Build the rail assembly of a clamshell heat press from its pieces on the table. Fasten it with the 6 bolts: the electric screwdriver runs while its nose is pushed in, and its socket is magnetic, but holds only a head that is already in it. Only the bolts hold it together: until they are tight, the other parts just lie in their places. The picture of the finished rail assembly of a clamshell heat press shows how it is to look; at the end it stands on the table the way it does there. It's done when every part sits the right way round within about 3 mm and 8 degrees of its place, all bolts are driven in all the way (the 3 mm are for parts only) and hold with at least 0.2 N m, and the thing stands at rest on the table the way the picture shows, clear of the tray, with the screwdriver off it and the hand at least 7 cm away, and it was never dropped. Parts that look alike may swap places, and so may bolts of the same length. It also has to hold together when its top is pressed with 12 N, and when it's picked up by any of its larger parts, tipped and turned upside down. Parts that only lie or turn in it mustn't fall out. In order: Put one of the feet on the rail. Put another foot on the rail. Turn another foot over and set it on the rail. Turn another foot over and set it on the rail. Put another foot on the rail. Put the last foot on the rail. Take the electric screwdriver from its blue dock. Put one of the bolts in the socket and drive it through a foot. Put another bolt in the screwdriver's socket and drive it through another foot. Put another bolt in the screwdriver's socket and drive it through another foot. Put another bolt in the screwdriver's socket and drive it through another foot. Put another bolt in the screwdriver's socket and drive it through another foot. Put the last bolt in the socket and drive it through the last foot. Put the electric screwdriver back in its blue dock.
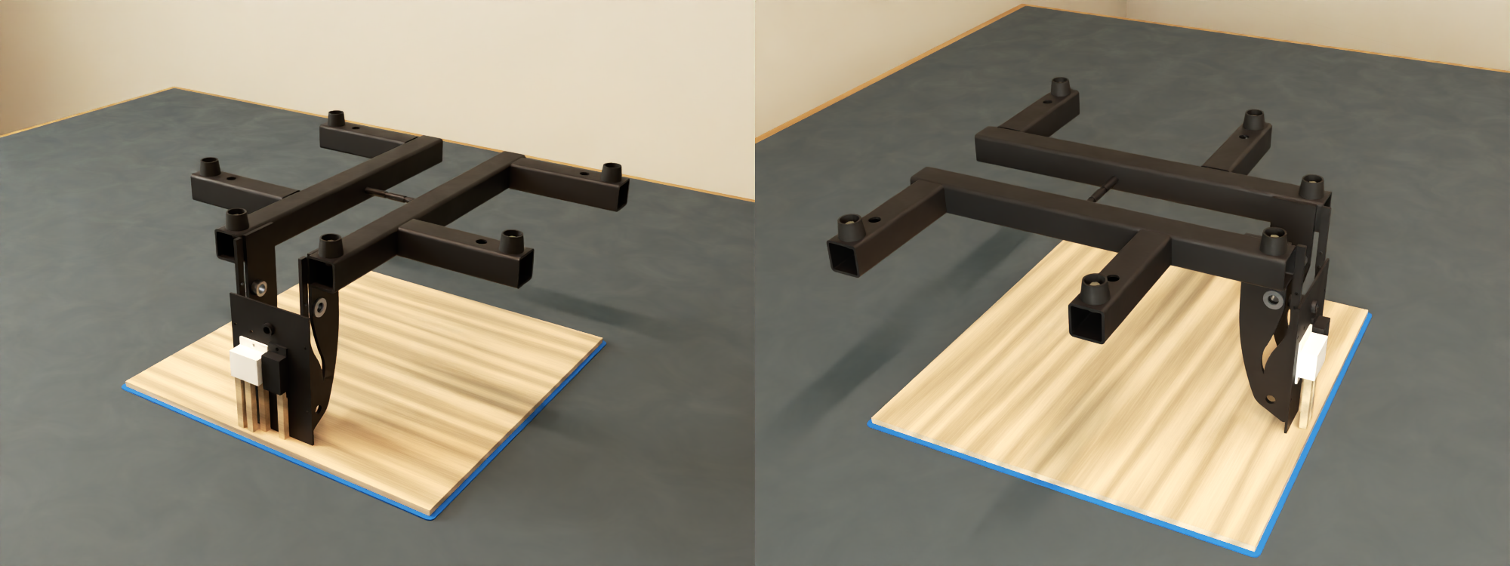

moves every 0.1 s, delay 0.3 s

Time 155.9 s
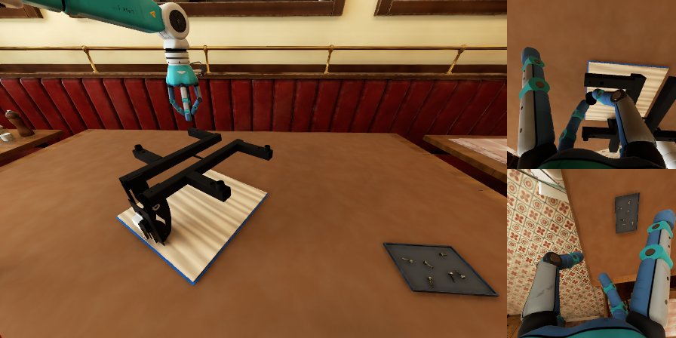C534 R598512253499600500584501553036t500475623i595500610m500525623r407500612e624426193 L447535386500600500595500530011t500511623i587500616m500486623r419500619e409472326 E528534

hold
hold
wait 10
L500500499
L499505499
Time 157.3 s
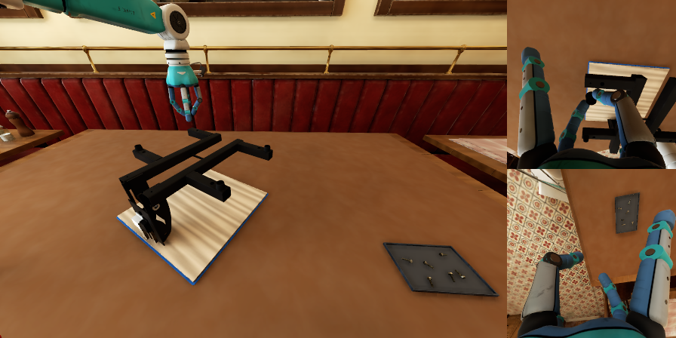C534 R598512253499600500584501553036t500475623i595500610m500525623r407500612e624426193 L448536386500600500595500530011t500511623i587500616m500486623r419500619e409471326 E528534

L499511499
L499516500
L499518500
L499515500
L499510499
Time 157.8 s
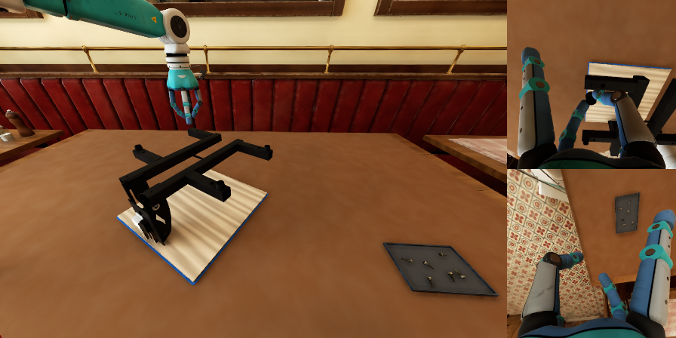C534 R598512253499600500584501553036t500475623i595500610m500525623r407500612e624426193 L448539386500600500595500530011t500511623i587500616m500486623r419500619e409474326 E528534

L500506499
L500503499
hold
Lt500496498m500504498
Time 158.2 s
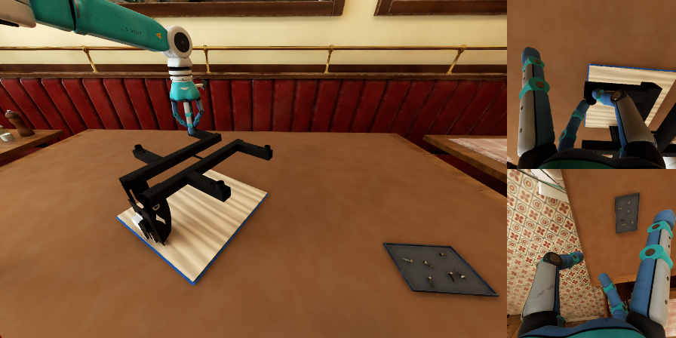C534 R598512253499600500584501553036t500475623i595500610m500525623r407500612e624426193 L447546386500600500595500530011t500511623i587500616m500486623r419500619e410477326 E528534

Lt500499500m500501500
Lt500501500i501500500m500499500
Lt500503500m500498500
Lt500504500m500496500
Lt500508500i502500499m500494500r497500499
Lt500514500i505500496m500490500r492500495
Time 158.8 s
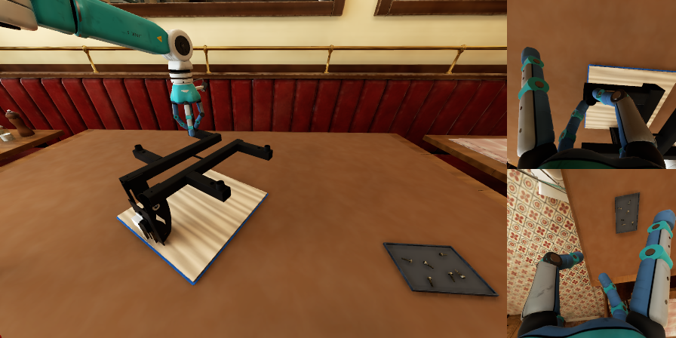C534 R598512253499600500584501553036t500475623i595500610m500525623r407500612e624426193 L447547386500600500595500530014t500512624i587500616m500485623r419500619e410477326 E528534

Lt500514499i507500495m500493500r490500493
Lt500506499i507500495r490500493
Li505500496r492500494
Lt500498500r495500496
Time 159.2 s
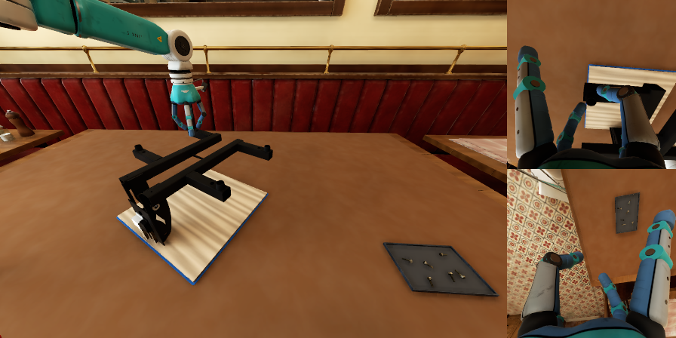C534 R598512253499600500584501553036t500475623i595500610m500525623r407500612e624426193 L447547386500600500595500530034t500525623i591500613m500477623r413500615e410477326 E528534

Li501500499r498500498
Li501500499r499500499
Li501500499r497500498
Li502500498
Lr498500498
hold
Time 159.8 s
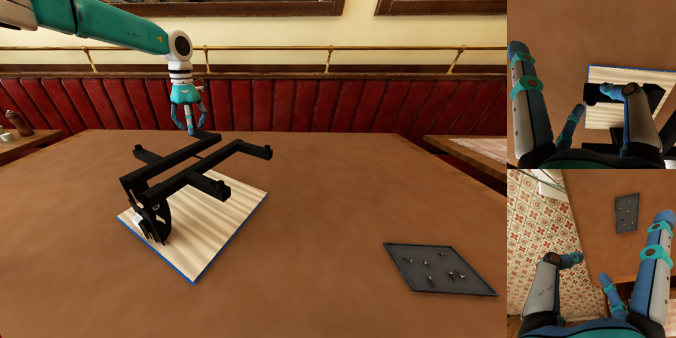C534 R598512253499600500584501553036t500475623i595500610m500525623r407500612e624426193 L447547386500600500595500530036t500525623i595500610m500475623r406500611e410477326 E528534

hold
hold
hold
hold
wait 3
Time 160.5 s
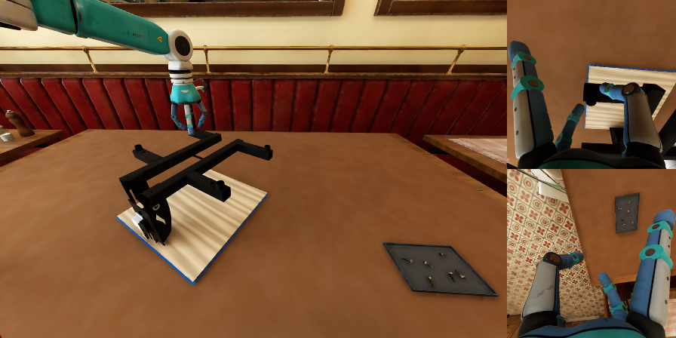C534 R598512253499600500584501553036t500475623i595500610m500525623r407500612e624426193 L447547386500600500595500530036t500525623i595500610m500475623r404500608e410477326 E528534

hold
hold
hold
hold
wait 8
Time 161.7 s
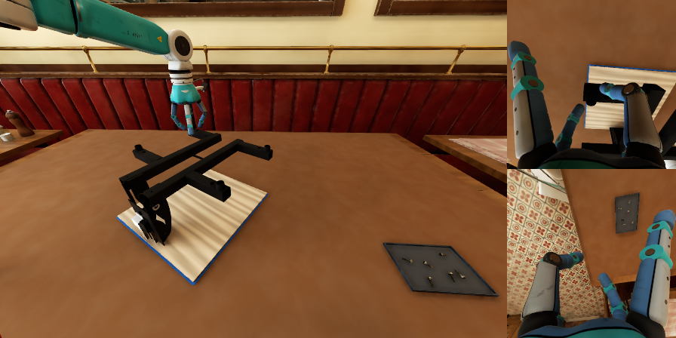C534 R598512253499600500584501553036t500475623i595500610m500525623r407500612e624426193 L447547386500600500595500530036t500525623i595500610m500475623r404500608e410477326 E528534

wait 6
L500496500
L500491500
L500484498
L500477494
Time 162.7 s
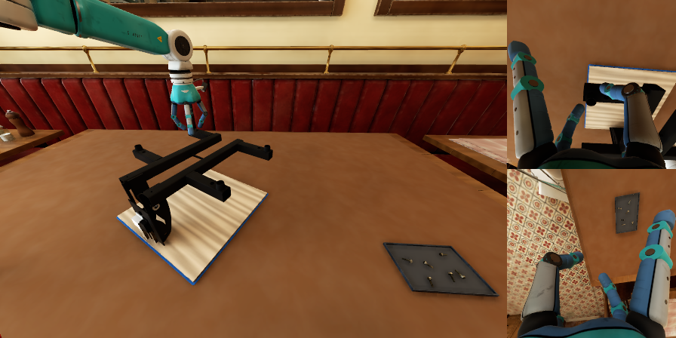C534 R598512253499600500584501553036t500475623i595500610m500525623r407500612e624426193 L447547386500600500595500530036t500525623i595500610m500475623r404500608e410477326 E528534

L502473488500501500500
L505473476
L508474466500501500500
L509476459500501500500e478480490
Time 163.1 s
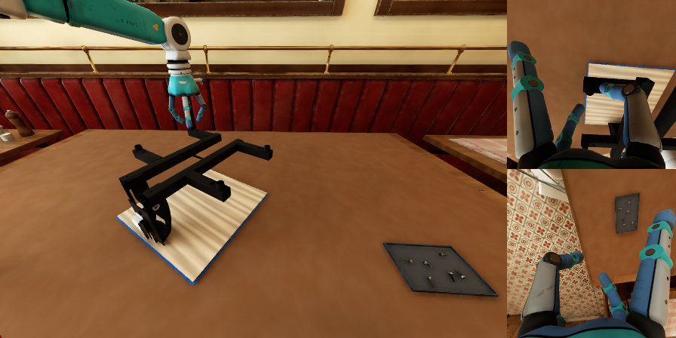C534 R598512253499600500584501553036t500475623i595500610m500525623r407500612e624426193 L448538384500600500596500529036t500525623i595500610m500475623r404500608e407472325 E528534

Re500500500 L510477457500502500500
L511477456e483483490
L511478454499502500500
L511475456499502500500
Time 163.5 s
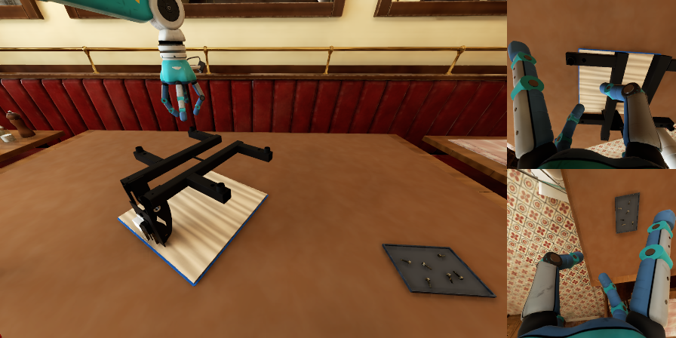C534 R598513253499600500584500553036t500475623i595500610m500525623r407500612e624426194 L452529368500600501596500527036t500525623i595500610m500475623r404500608e397466321 E528534

L511480455499502500500
L511483455499502500500
L512484456499502500500
L512485458500502500500
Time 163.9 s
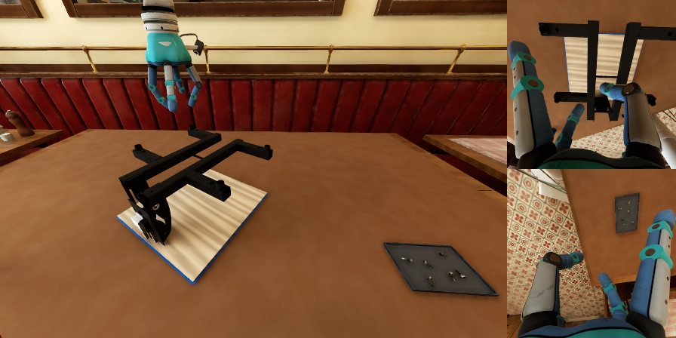C534 R598513252499600500585501553036t500475623i595500610m500525623r407500612e624428192 L458521349500600501597500524036t500525623i595500610m500475623r404500608e393460318 E528534

L511487461500502500500
L509489467
L507491474
L504494483
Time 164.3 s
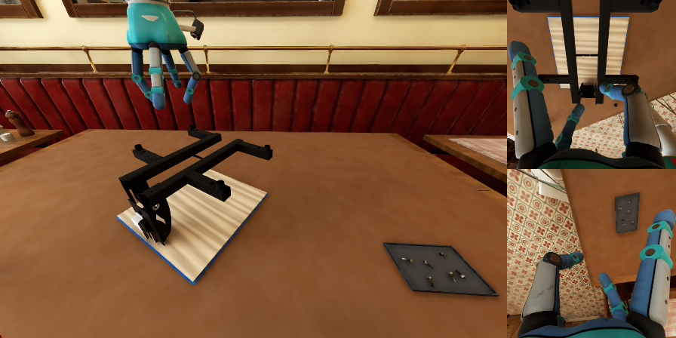C534 R598513252499600500585501553036t500475623i595500610m500525623r407500612e624428192 L463515331500600501598500521036t500525623i595500610m500475623r404500608e392457318 E528534

L502496490
hold
hold
hold
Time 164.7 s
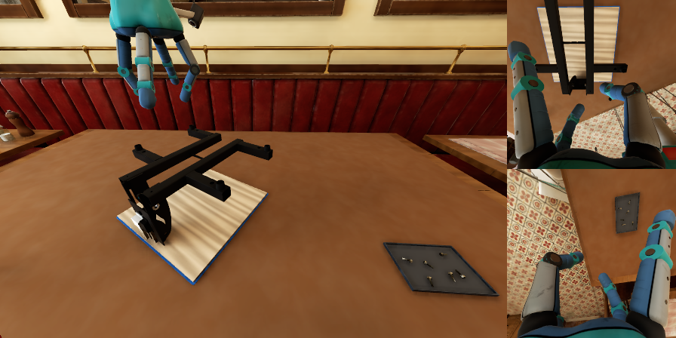C534 R598513252499600500585501553036t500475623i595500610m500525623r407500612e624428192 L465513323500600501598500520036t500525623i595500610m500475623r404500608e393456318 E528534

hold
L500498499
R499499500500499500500 L499498499 B498500505
R497499505500498500500 L494498498500499500500 B492500519
R493498513500496500500 L483498495500496500500 B484500537
R487497518500494499500 L474498491500494499500 B480500547
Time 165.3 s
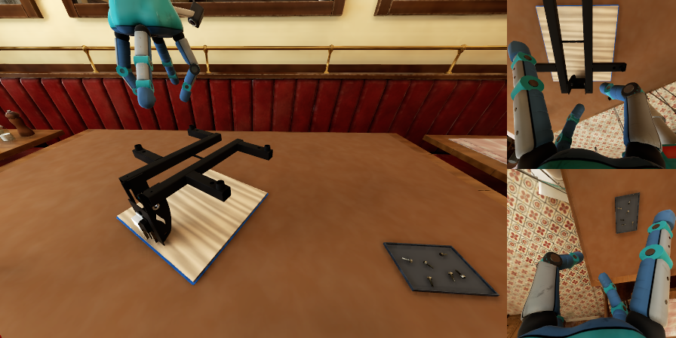C534 R598513252499600500585501553036t500475623i595500610m500525623r407500612e624428192 L465513322500600500598500520036t500525623i595500610m500475623r404500608e393456317 E528534

R487497517501495499500 L476498492500495499500 B480502548
R493499511 L488499499 B485504540
R501500500500501501500 L502499504500501501500 B493504527
R507500489500503501500 L514499506500503501500
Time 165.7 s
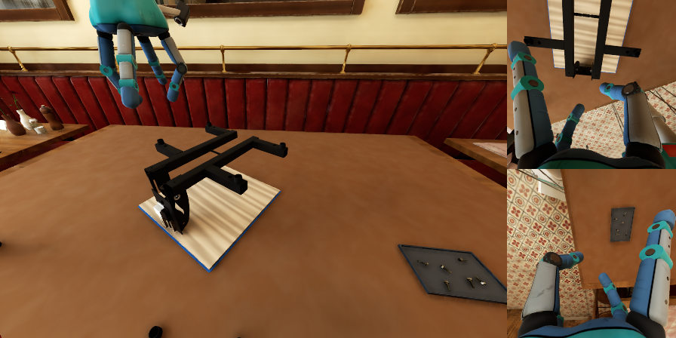C534 R592512262500600500578500562036t500475623i595500610m500525623r407500612e621426206 L453512317500600500595500531036t500525623i595500610m500475623r404500608e379453303 E528534

R509499483500504500500 L520499506500505500500
R507498483500504500500 L517498503500504500500
R503497487500503500500e501499489 L509498500501503500500
R501499492500502500500 L505499501
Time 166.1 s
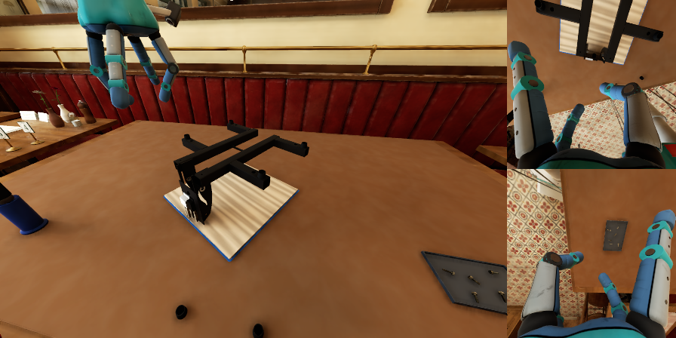C534 R592513260499600500582501557036t500475623i595500610m500525623r407500612e620428199 L456513324500600500597500525036t500525623i595500610m500475623r404500608e385455316 E528534

R501499497 L503499502500501500500
L502499500
R500498499
R499498498500501499500
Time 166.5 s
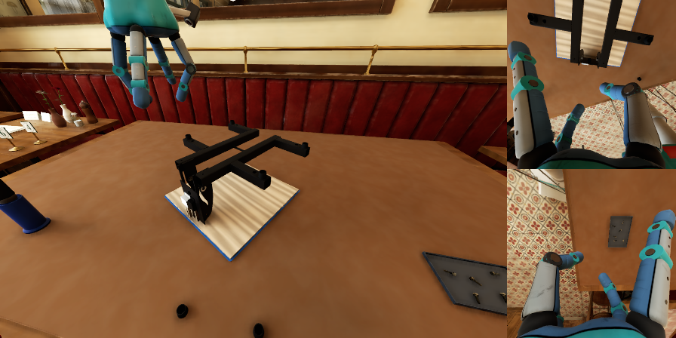C534 R593513255499600500585500553036t500475623i595500610m500525623r407500612e620428195 L461513325500600501598500521036t500525623i595500610m500475623r404500608e389457319 E528534

R500499499500500500500 B500500500
R500499500
L500499500
hold
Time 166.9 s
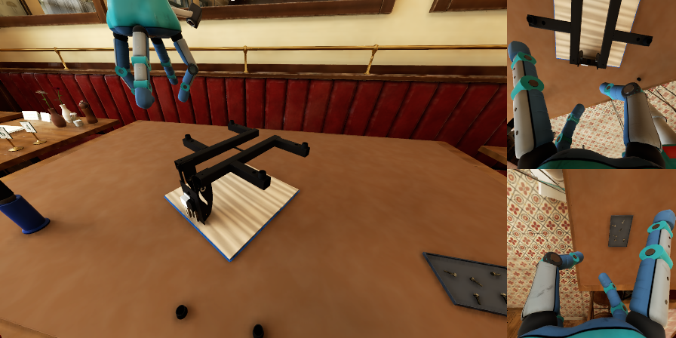C534 R594513254500600500585500553036t500475623i595500610m500525623r407500612e620428195 L461513325500600501598500520036t500525623i595500610m500475623r404500608e389457319 E528534

hold
hold
hold
hold
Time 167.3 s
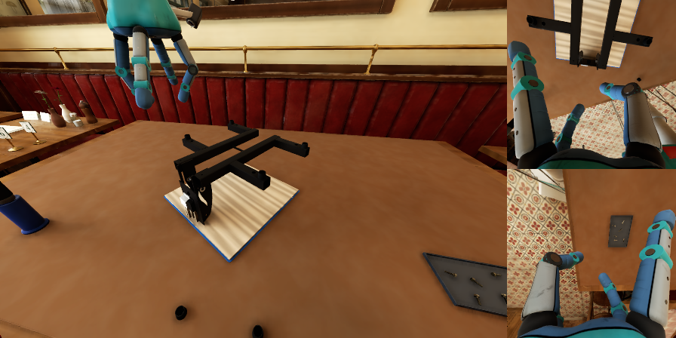C534 R593513254499600500585501553036t500475623i595500610m500525623r407500612e620428195 L461513324500600501598500520036t500525623i595500610m500475623r404500608e389457319 E528534

hold
hold
hold
hold
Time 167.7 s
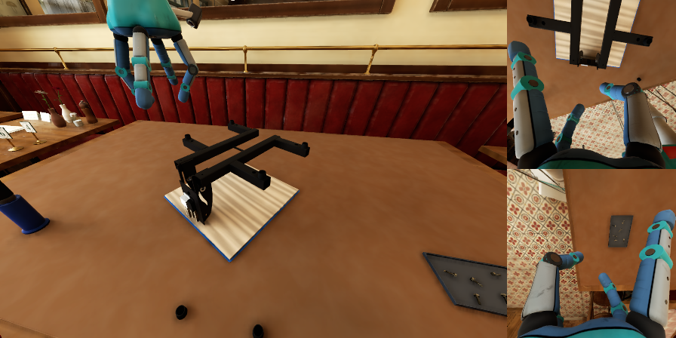C534 R594513255499600500585501553036t500475623i595500610m500525623r407500612e620428195 L461513325500600500598500520036t500525623i595500610m500475623r404500608e389457319 E528534

hold
hold
hold
hold
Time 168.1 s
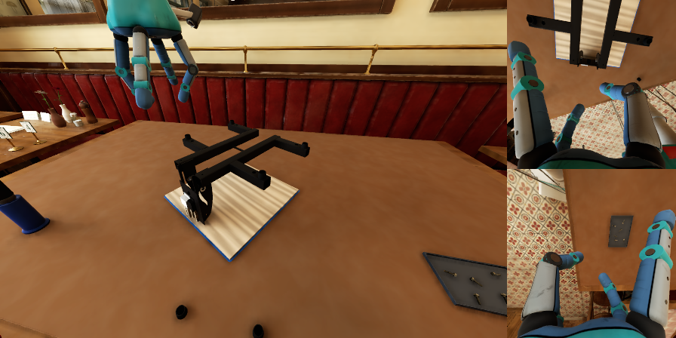C534 R594513255499600500585501553036t500475623i595500610m500525623r407500612e620428195 L461513325500600500598500520036t500525623i595500610m500475623r404500608e389457319 E528534

hold
hold
hold
hold
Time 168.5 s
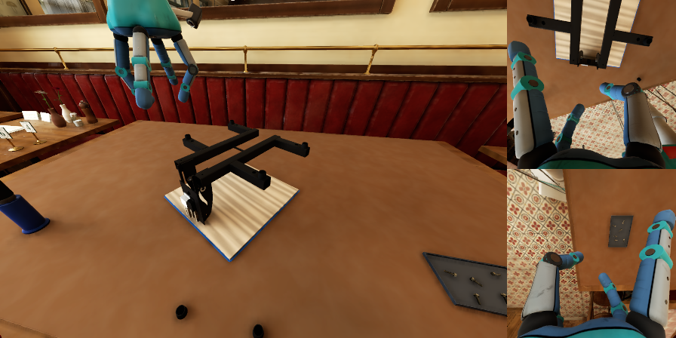C534 R594513255499600500585501553036t500475623i595500610m500525623r407500612e620428195 L461513325500600500598500520036t500525623i595500610m500475623r404500608e389457319 E528534

hold
hold
hold
hold
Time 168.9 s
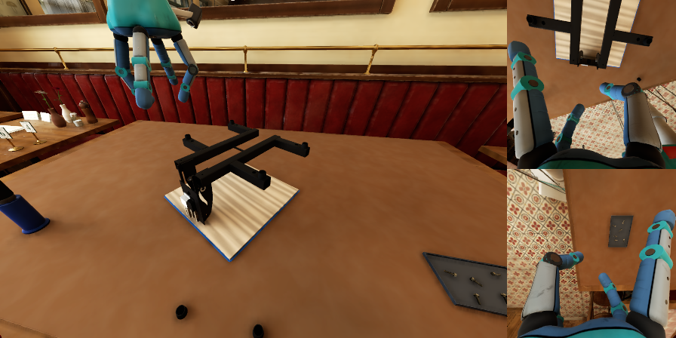C534 R594513255499600500585501553036t500475623i595500610m500525623r407500612e620428195 L461513325500600500598500520036t500525623i595500610m500475623r404500608e389457319 E528534

L501496498
L504492496
L511493489
L520499480
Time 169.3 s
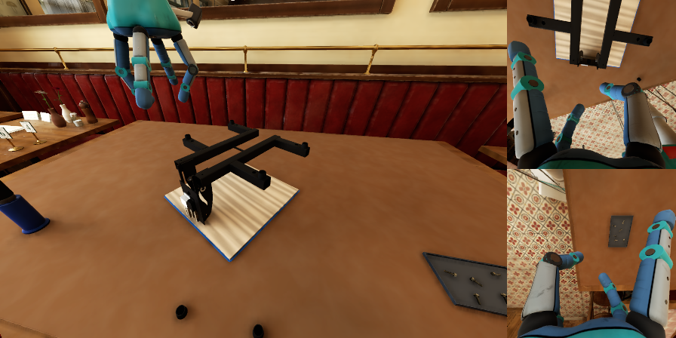C534 R594513255499600500585501553036t500475623i595500610m500525623r407500612e620428195 L461513325500600500598500520036t500525623i595500610m500475623r404500608e389457319 E528534

L526508474
L530519472
L530527471
L526532470
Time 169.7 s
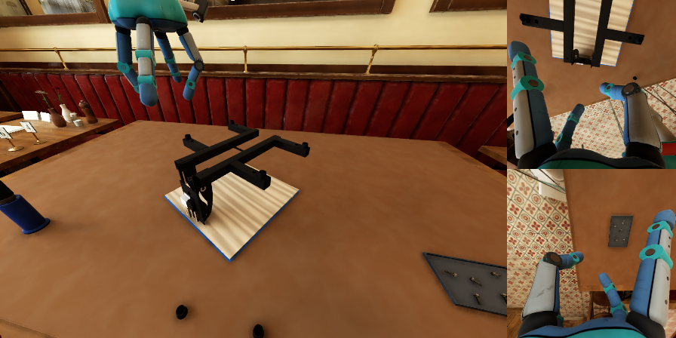C534 R594513255499600500585501553036t500475623i595500610m500525623r407500612e620428195 L467513319500600501598500520036t500525623i595500610m500475623r404500608e397458324 E528534

L520535470500500501500
L515537471500500502500
L510539472501500506500e539527505
L506541473501501512500
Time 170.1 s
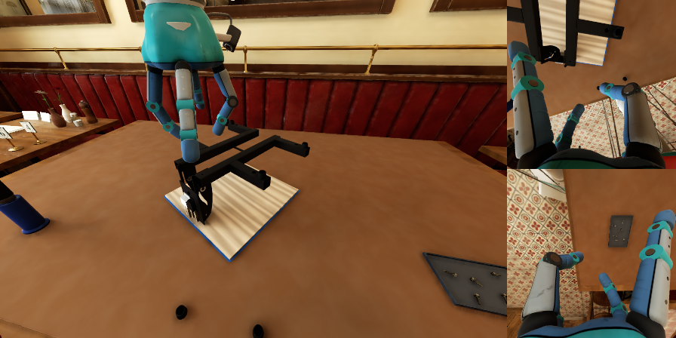C534 R594513255499600500585501553036t500475623i595500610m500525623r407500612e620428195 L479526306499600500598501520036t500525623i595500610m500475623r404500608e414469331 E528534

L499541473501501513500
L491541472501501511500
L482539474
L476538477500500499500
